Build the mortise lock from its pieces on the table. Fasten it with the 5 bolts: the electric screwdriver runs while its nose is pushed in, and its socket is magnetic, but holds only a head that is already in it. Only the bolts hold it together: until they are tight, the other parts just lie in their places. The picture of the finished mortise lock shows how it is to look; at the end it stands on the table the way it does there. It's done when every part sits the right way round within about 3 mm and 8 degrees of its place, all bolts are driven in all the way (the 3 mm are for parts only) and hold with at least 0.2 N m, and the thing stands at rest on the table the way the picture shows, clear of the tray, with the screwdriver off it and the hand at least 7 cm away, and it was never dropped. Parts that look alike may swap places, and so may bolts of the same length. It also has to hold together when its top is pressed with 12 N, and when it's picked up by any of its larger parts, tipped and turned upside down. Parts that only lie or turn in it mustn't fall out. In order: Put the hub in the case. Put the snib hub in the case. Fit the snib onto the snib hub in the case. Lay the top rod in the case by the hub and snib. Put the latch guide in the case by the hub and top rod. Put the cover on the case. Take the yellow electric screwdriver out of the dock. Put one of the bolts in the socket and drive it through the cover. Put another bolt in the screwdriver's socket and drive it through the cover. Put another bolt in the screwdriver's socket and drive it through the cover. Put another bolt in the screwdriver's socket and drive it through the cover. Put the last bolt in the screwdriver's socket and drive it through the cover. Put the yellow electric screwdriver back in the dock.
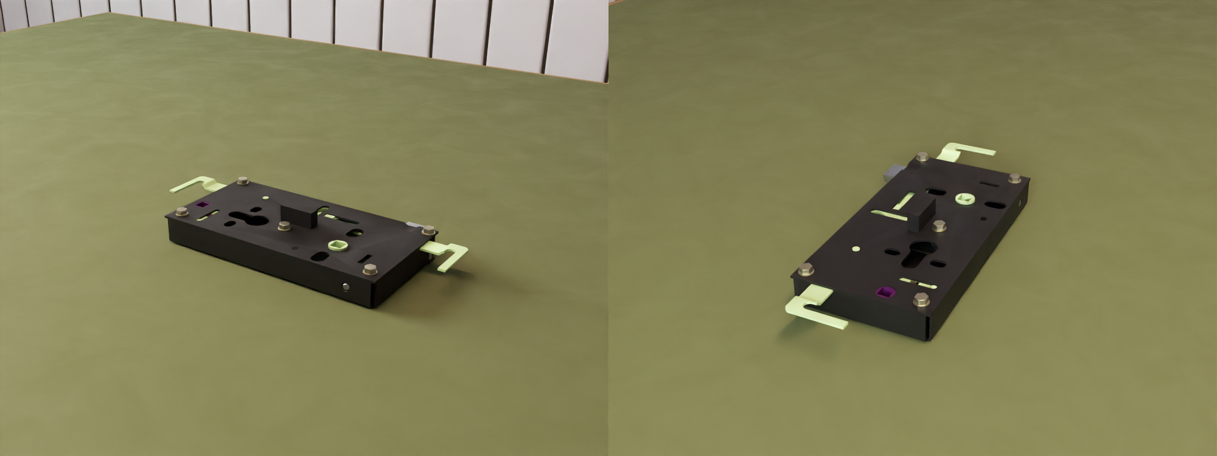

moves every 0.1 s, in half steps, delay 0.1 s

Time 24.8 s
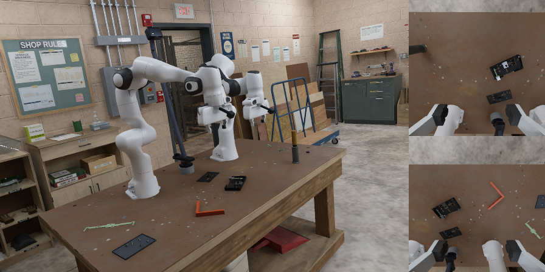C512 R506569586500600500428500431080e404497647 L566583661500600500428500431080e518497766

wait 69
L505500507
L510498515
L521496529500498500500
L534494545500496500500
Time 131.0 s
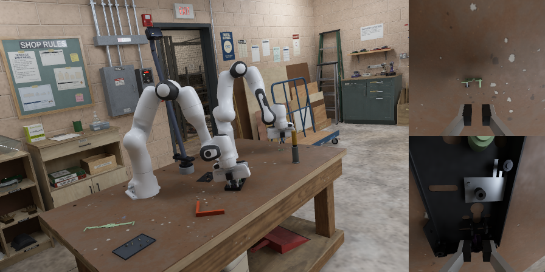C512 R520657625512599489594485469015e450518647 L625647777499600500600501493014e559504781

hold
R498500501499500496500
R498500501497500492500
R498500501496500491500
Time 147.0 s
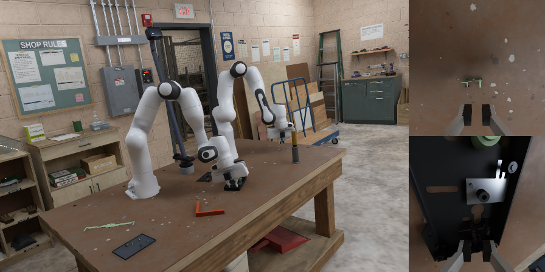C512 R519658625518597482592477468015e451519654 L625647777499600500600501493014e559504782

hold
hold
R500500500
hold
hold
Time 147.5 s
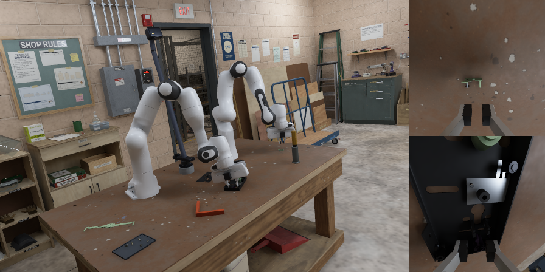C512 R519658625518597482592477468024e451519654 L625647777499600500600501493014e559504782

hold
hold
R500496500
R500494500
R500490500
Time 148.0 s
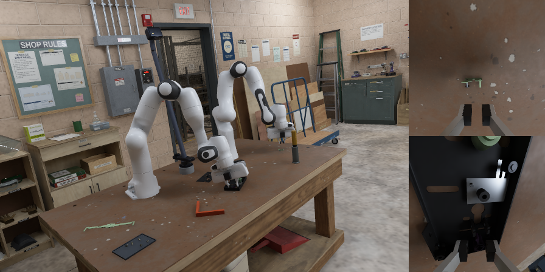C512 R519657625518597482592477468024e451519654 L625647777499600500600501493014e559504782

R500488500
R500486500
R500486500
R500490500
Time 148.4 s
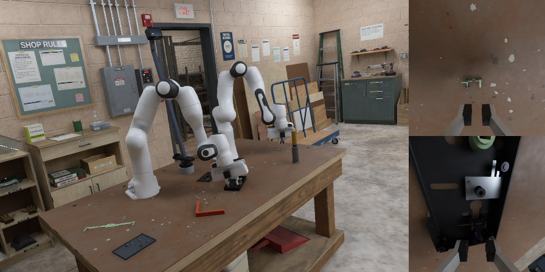C512 R519655625518597482592477468024e449518654 L625647777499600500600501493014e559504782

hold
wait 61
L502502499
L503508498500498500500
L504516495
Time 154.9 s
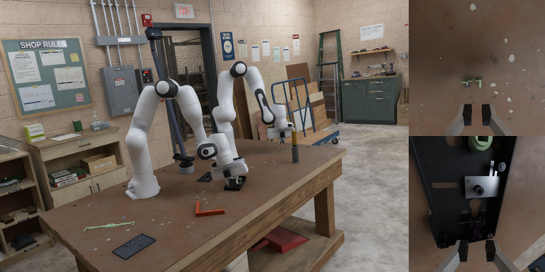C512 R519654625518597482592477468024e448517653 L625647777499600500600501493014e560504782

L504524495500496500500
L505528494500494500500
L505528494
L504526495500496500500
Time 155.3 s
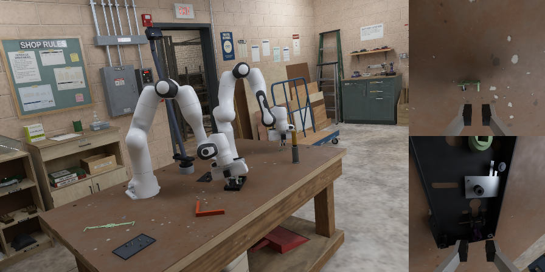C512 R519654625518597482592477468024e448517654 L626652775499600500600501496014e566508783

L502518496
L500510497
hold
L500502500
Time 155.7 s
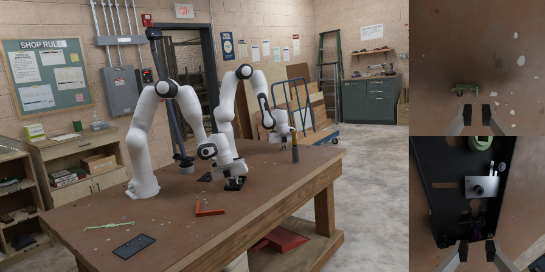C512 R519654625518597482592477468024e448517654 L626656775499600500600501498014e569510783

hold
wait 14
L500504500
L500510500
L497514500
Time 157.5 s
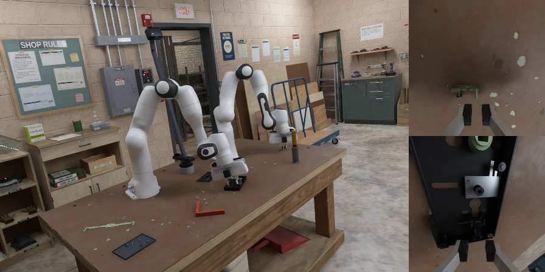C512 R519654625518597482592477468024e448517653 L626656775499600500600501498014e570510783

L497516500
L500514500e514508488
L500512500
L502506499500502497500
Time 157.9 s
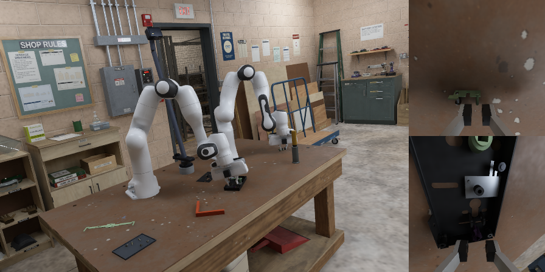C512 R519654625518597482592477468024e448517653 L626660775499600500600501497014e573512781

L500506500
L500504500500500500500e505502489
hold
hold
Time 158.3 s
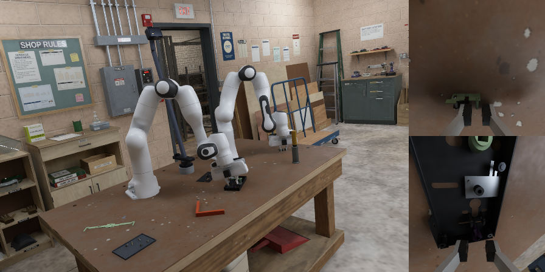C512 R519654625518597482592477468024e448517653 L626661775500600500600500497014e574513780

L500500500
hold
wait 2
L500500500500500500496
hold
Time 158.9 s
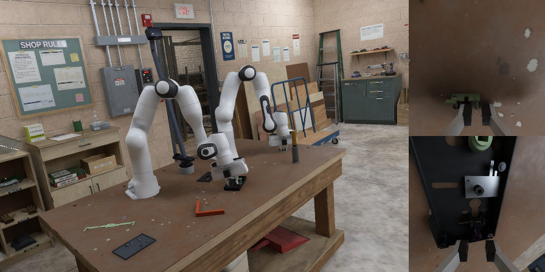C512 R519654625518597482592477468024e448517653 L626661775500600500600500497014e574513780

L500500500500500500497
L500500500500500500497
hold
L500500500500500500497
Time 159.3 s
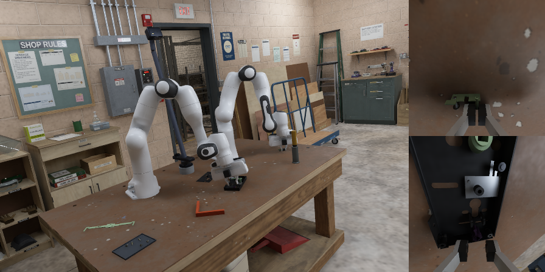C512 R519654625518597482592477468024e448517653 L626661775500600500600500497004e574513780

hold
hold
L500500500500500500505
hold
hold
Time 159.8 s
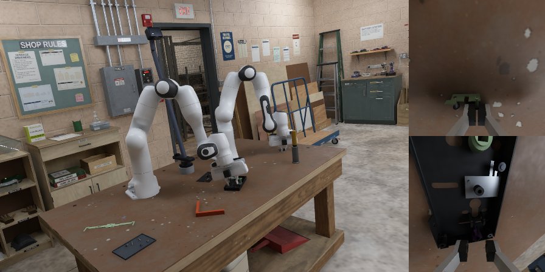C512 R519654625518597482592477468024e448517653 L626661775500600500600500497003e574513780

hold
hold
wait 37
R500498500 L500496500
L500492500
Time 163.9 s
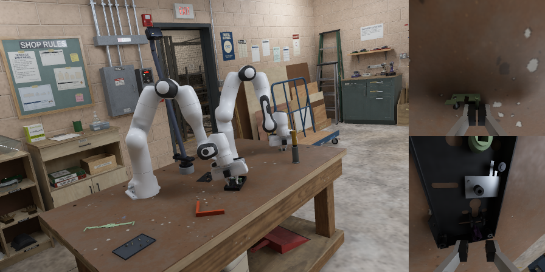C512 R519654625518597482592477468024e448517653 L626661775500600500600500497003e574513780

R500496500 L500486500
R500494500 L500482500
R501492502 L496476498501504502500
R500490500 L490472492500512503500
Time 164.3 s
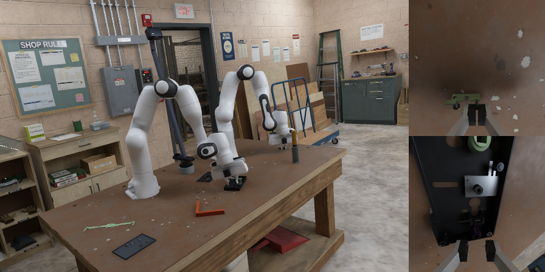C512 R519652625518597482592477468024e447516654 L626657774499600500600501496003e570510780

R500488500 L479468483498524504500
R500488500 L464470474497538507500
R501486502500502500500 L448472464495554511500
R504482502502504499500 L437472456492564513500
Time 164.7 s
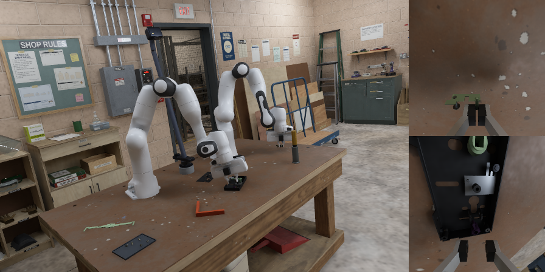C512 R519650625518597482592477468024e446515654 L620651770496600499597504474003e563506780

R508478504503506498500 L434472448490570514500
R507476507503506498500 L432472445489574515500
R512474511505510497500 L434474444486576515500
R515474511507512495526 L437474442482576513500
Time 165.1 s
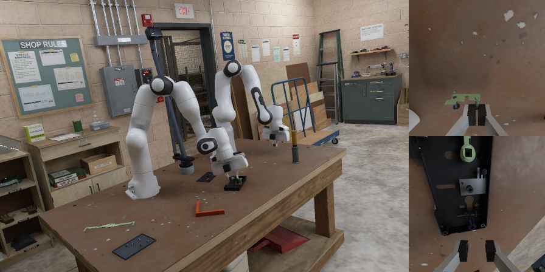C512 R521645627519597483590476464024e443512653 L606645759485599496569508428003e551501775

R516472513507514495500 L437476439480574514500
R519470516508516494500 L439476438479574512500
R522470521510518493500e486490508 L442480438476574512500
R524470520511520492500 L445482436474572511500
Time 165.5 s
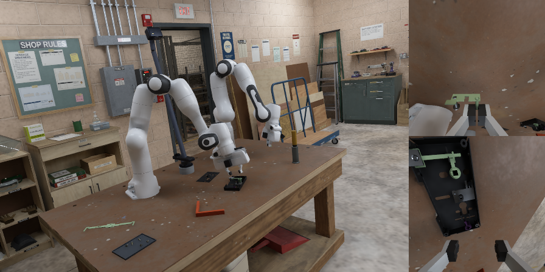C512 R525639630522597487583475450050e439509653 L591640745473596493512496401003e537498766

R527468525511522492500 L448482434474572511500
R527468525513524494500 L450482432471572511500
R530468528513522494500 L453482430468570510500
R529470524514524492500 L455484429465568510500
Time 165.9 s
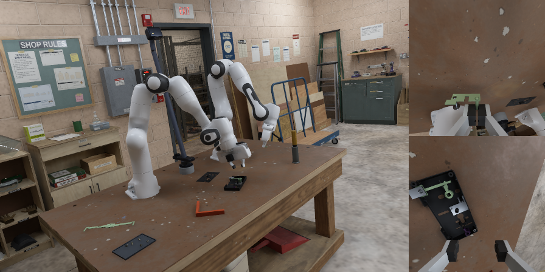C512 R531632636525596492572476434050e436508654 L580636731462592491461475411003e531497764

R530470525514524492500 L458486427464568508500
R531470527514524492500 L460488426461568508500
R531470527515524494500 L461488427460566509500
R531472527515524494500 L464488425457564508500
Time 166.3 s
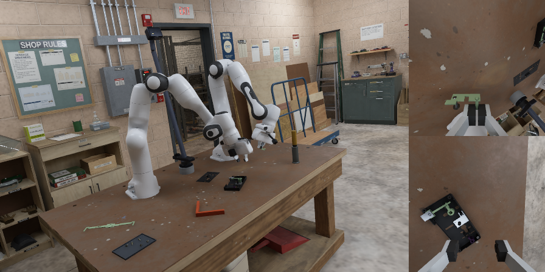C512 R537626641529596498557481420050e435507655 L571633716451587488427452452003e532498763

R531472527515524494500 L468492423456564507500
R530476528517524496500 L469494421455564505500
R530478525517524496500 L471494420453562506500
R526482523514522495500 L474494418450560506500
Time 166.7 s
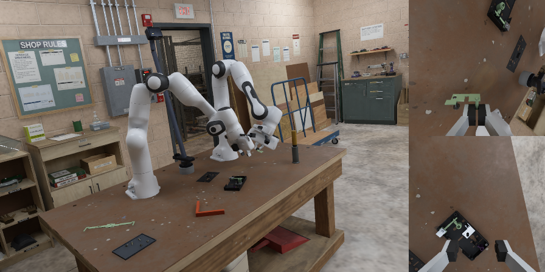C512 R544620647533594503540489409050e435507655 L565632699442580487419442508003e540499760

R524488520512518496500 L476496417447558505500e562518488
R523494518510514498500 L477498416447556505500
R520498515510512498500 L482498415445554505500
R519500513508510497500 L485500413445552505500
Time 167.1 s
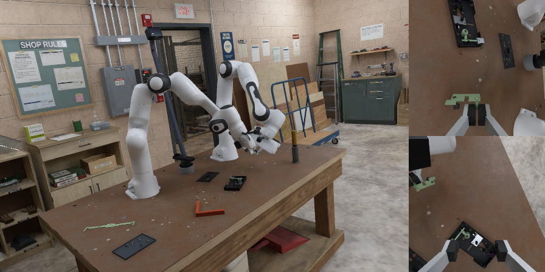C512 R549619651535593507529497404050e437509656 L560631682433572485436454562003e554504757

R517504510506508498500 L490502412443550503500
R513510508504506499500 L489504415443548503500
R509512506 L492504425450540501500
R508512504502502499500 L494504439458530503500
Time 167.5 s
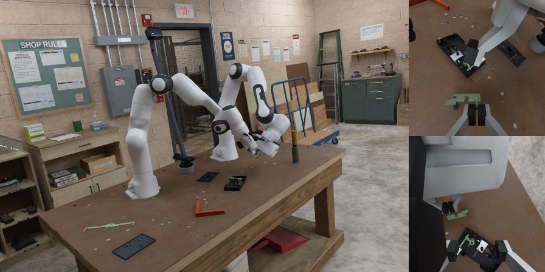C512 R552620653536593509524500403050e440510657 L557632665425565483466485593003e569513753

R507510503 L496502456470520502500
R506512501 L498502472481512501500
R504510499 L500500486490506500500
R503508500
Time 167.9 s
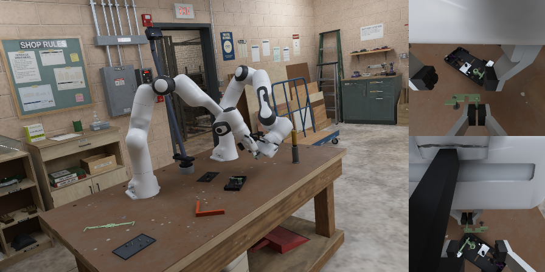C512 R553622653537593509523500403050e441511657 L557632659423561481476500597003e574518751

hold
R501502502
hold
hold
R500500500
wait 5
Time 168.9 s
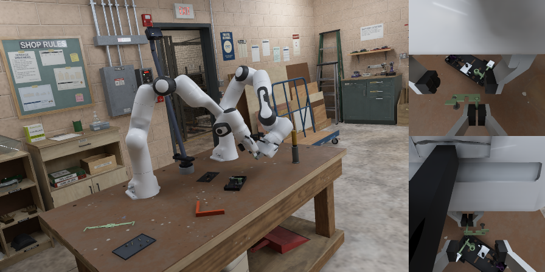C512 R553623653537593509523500403050e442512657 L557632658423561481477500597003e574518751

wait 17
R501504502498500501500
R503508500498500504500
R504514502497500507500
R506516501497500507500
R505518504
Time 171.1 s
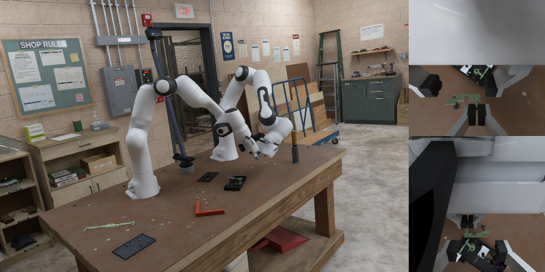C512 R554625653534594508523499403050e444513658 L557632658423561481477500597003e574518751

R506512501
R504510499
R503506500
hold
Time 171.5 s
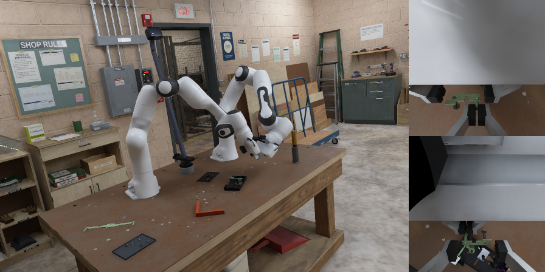C512 R555628654533594507524499403050e446515658 L557632658423561481477500597003e574518751

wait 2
R501500502
hold
R500500500500500500493
hold
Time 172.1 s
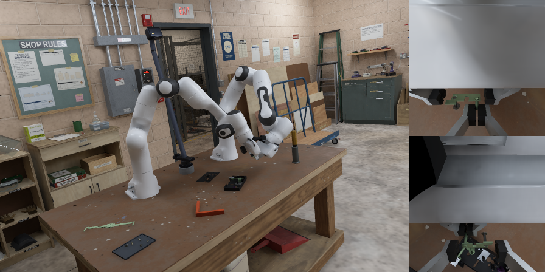C512 R555628654533594507524499403050e446515658 L557632658423561481477500597003e574518751

R500500500
R500500500500500500493
hold
R500500500500500500493
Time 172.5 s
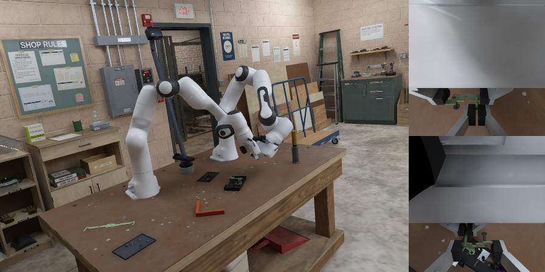C512 R555628654533594507524499403039e446515658 L557632658423561481477500597003e574518751

hold
R500500500500500500493
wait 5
L500500500500500500514
L500500500500500500510
hold
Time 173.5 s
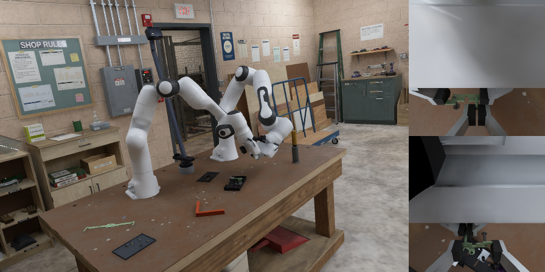C512 R555628654533594507524499403038e446515658 L557632658423561481477500597005e574518751

hold
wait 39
R498496501 L503498500
R497492500 L508494501
R494488499500502500500 L515488507502500499500
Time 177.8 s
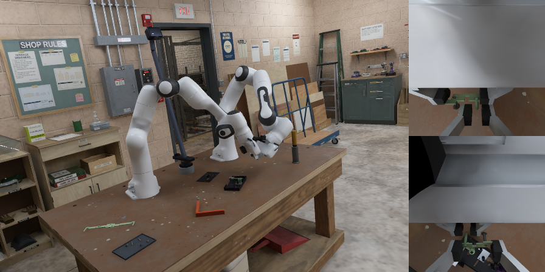C512 R555628654533594507524499403038e446515658 L557632658423561481477500597013e574518751

R489488495502508503500 L517486517
R484488492508518504500 L517486532503498498500
R479492483513528508500 L516486550505496497500
R472498478519542513500e487490502 L512484572507496493500
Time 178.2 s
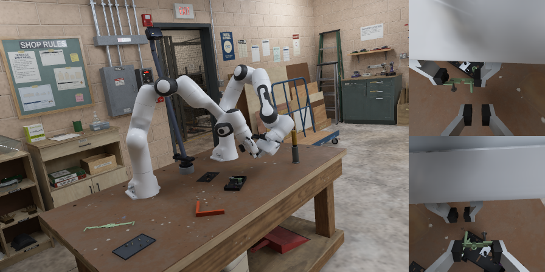C512 R552625653532595508514504401038e443513658 L560629664424562482476499597013e570513755

R466508475521554517500 L512486590510494490516
R462514473524564520500 L511488600512494489500
R460516472525568522500 L512492604512494489500
R459518470523570523500 L515492605512494489500
